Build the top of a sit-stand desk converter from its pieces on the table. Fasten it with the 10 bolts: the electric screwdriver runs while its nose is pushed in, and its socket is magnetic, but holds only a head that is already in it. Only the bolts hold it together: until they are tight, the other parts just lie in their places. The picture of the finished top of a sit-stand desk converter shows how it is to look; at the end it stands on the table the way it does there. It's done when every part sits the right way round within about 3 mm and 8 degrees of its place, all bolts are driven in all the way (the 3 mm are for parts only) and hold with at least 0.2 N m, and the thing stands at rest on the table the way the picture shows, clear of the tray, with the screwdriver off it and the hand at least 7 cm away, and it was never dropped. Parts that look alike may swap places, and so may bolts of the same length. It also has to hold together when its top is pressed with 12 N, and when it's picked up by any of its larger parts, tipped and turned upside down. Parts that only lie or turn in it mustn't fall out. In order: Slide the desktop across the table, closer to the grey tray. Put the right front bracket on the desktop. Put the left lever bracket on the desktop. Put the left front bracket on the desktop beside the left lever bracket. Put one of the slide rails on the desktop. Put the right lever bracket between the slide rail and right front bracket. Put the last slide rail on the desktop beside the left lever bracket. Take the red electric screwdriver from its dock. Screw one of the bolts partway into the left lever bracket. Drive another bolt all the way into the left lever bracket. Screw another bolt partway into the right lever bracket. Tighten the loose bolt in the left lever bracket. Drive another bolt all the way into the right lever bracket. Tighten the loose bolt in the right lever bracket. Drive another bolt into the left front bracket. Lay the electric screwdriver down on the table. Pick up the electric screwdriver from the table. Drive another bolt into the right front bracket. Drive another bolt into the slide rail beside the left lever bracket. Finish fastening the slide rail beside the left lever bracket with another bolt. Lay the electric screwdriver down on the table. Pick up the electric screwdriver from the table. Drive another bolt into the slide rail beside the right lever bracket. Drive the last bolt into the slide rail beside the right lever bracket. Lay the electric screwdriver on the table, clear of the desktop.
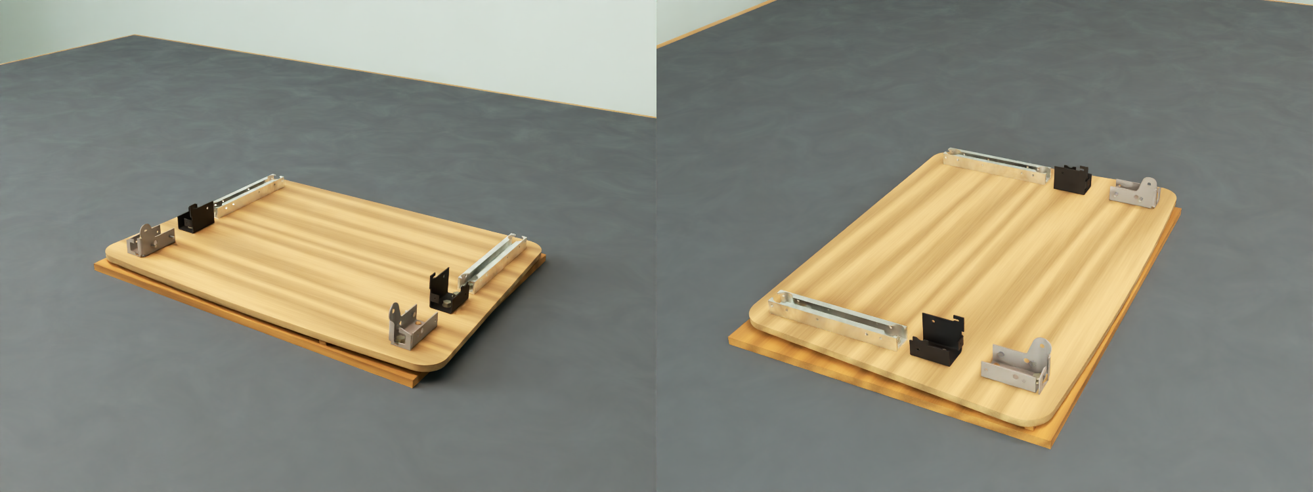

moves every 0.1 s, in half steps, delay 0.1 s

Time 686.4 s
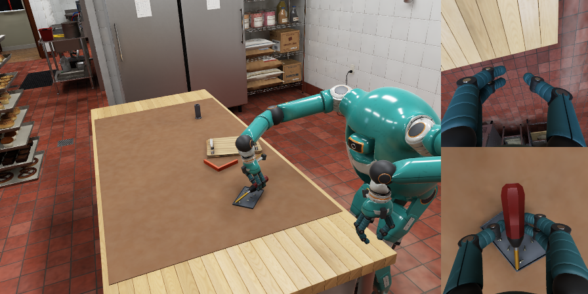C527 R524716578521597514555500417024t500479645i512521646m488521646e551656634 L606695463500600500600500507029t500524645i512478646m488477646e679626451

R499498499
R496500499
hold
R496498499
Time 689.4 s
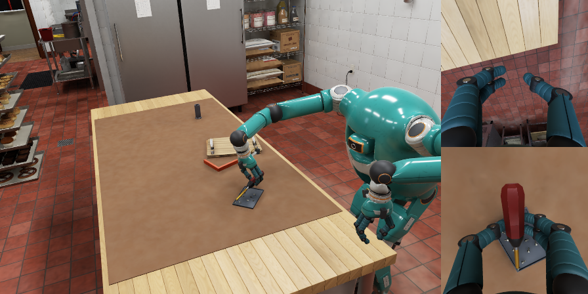C527 R523713586530595506565485425024t500479645i512521646m488521646e550657642 L606695463500600500600500507029t500524645i512478646m488477646e679626451

R507494510490504490500
hold
hold
hold
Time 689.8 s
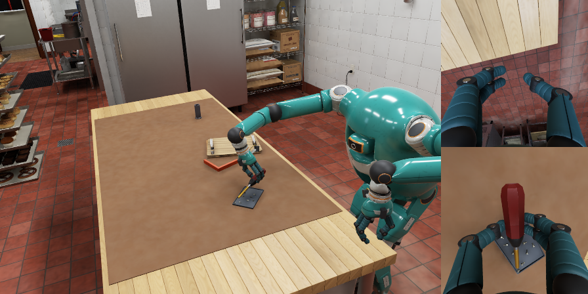C527 R524713587534594501563478425024t500479645i512520646m488521646e551657645 L606695463500600500600500507029t500524645i512478646m488477646e679626451

hold
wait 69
R500498497
R500498494
R497500489
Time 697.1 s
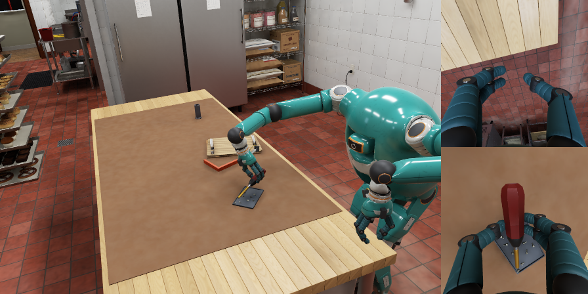C527 R524713587534594501563479425024t500479645i512520646m488521646e551657644 L606695463500600500600500507029t500524645i512478646m488477646e679626451

R496500484
R496500482
R496502482
R496502482
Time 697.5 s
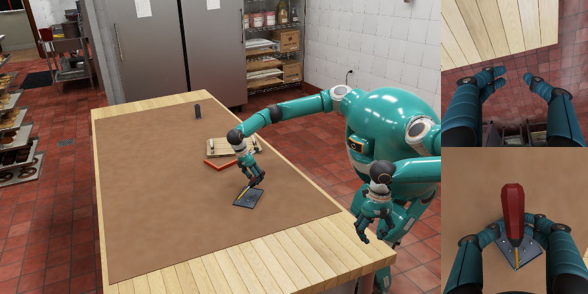C527 R523713583534594501563479425024t500479645i512520646m488521646e551657640 L606695463500600500600500507029t500524645i512478646m488477646e679626451

R494502483
R493504487
R491508494
R492508503
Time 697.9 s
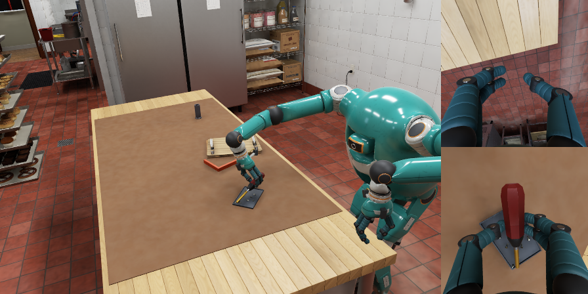C527 R521714581534594501563478425024t500479645i512520646m488521646e551658636 L606695463500600500600500507029t500524645i512478646m488477646e679626451

R493506507
R493504507
R493500507
hold
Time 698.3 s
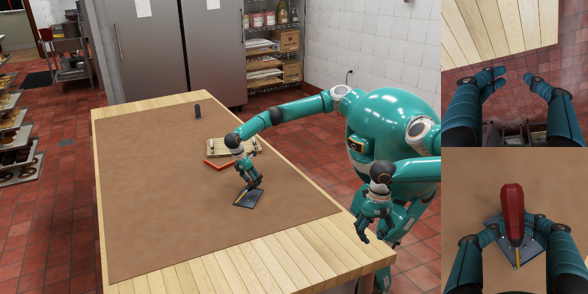C527 R520716582534594501563478425024t500479645i512520646m488521646e551658636 L606695463500600500600500507029t500524645i512478646m488477646e679626451

R497498503
R499496501
R500494500
R504488501
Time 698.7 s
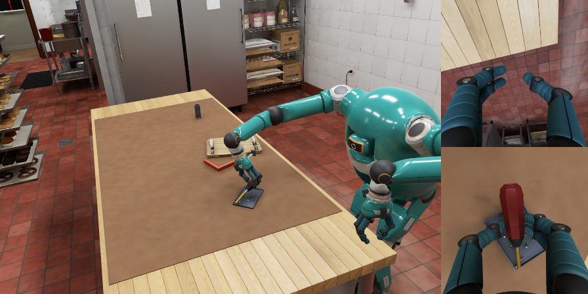C527 R519715582534594501563478425024t500479645i512520646m488521646e551658636 L606695463500600500600500507029t500524645i512478646m488477646e679626451

R507482507
R510486516
R514498523
R514508520
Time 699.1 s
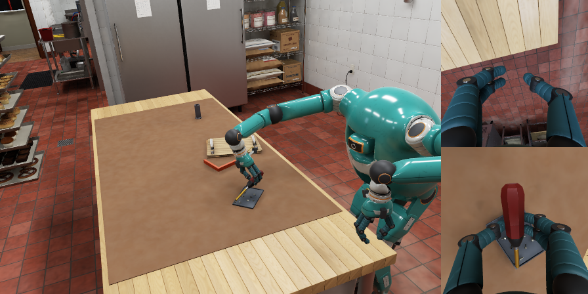C527 R522713585533594501563479425024t500479645i512520646m488521646e551658641 L606695463500600500600500507029t500524645i512478646m488477646e679626451

R509514511
R503512503
hold
hold
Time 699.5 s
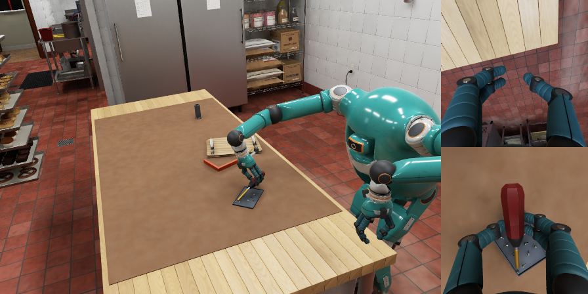C527 R523716587534594501563479425024t500479645i512520646m488521646e551659643 L606695463500600500600500507029t500524645i512478646m488477646e679626451

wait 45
R497500500
R493502499
R491500494
R491498492
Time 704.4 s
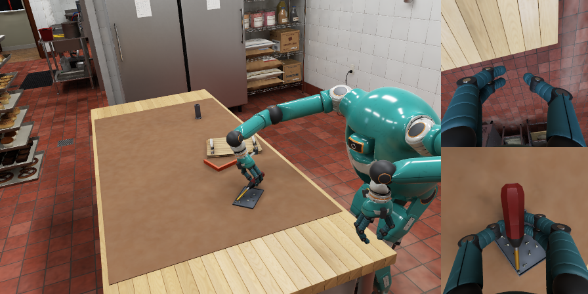C527 R521716586534594501563478425024t500479645i512520646m488521646e551659642 L606695463500600500600500507029t500524645i512478646m488477646e679626451

R496498490
R501498490
R503498492
R499498493
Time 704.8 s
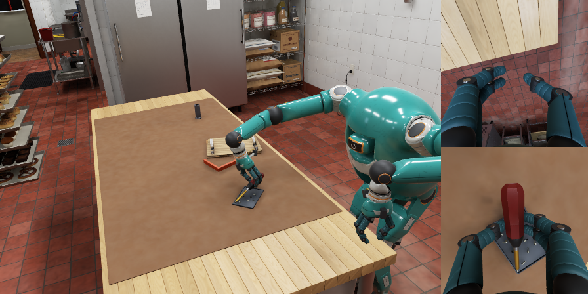C527 R521716584534594501563479425024t500479645i512520646m488521646e551659640 L606695463500600500600500507029t500524645i512478646m488477646e679626451

hold
R497498497
hold
R497498497
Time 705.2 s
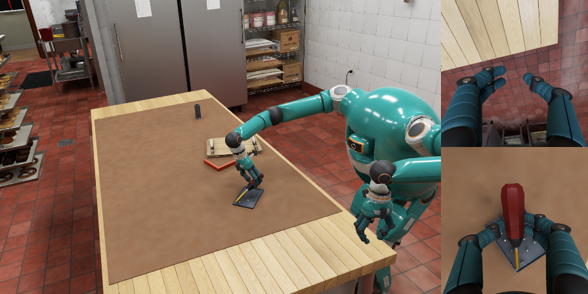C527 R521716584534594501563479425024t500479645i512520646m488521646e551659638 L606695463500600500600500507029t500524645i512478646m488477646e679626451

hold
R499498499
R497500500
hold
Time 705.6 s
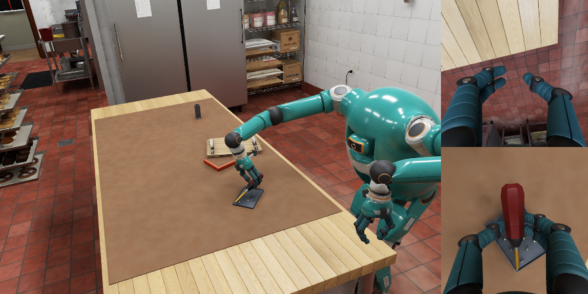C527 R520716583534594501563479425024t500479645i512520646m488521646e551659638 L606695463500600500600500507029t500524645i512478646m488477646e679626451

R499498499
R497498497
hold
R500498500
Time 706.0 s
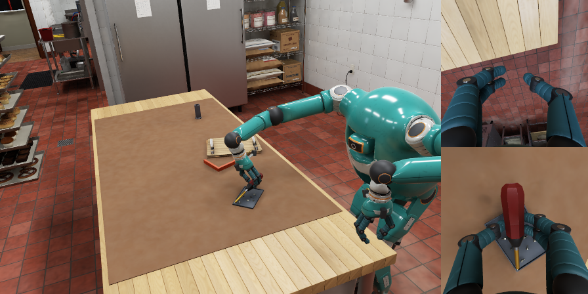C527 R520716583534594501563479425024t500479645i512520646m488521646e551659637 L606695463500600500600500507029t500524645i512478646m488477646e679626451

hold
hold
hold
hold
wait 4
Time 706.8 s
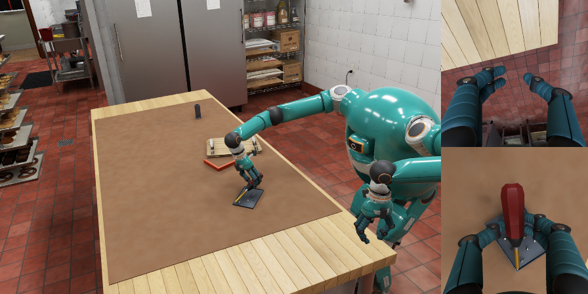C527 R520716583534594501563479425024t500479645i512520646m488521646e551659637 L606695463500600500600500507029t500524645i512478646m488477646e679626451

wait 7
R499500501
hold
R496500501
R497500503
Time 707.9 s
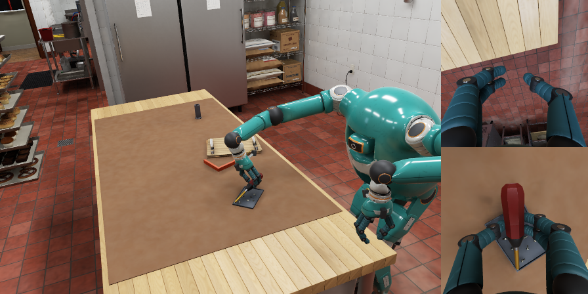C527 R520716583534594501563479425024t500479645i512520646m488521646e551659637 L606695463500600500600500507029t500524645i512478646m488477646e679626451

R503498503
R508498503503500503500
R513498504511496511500
R514500506520492520500
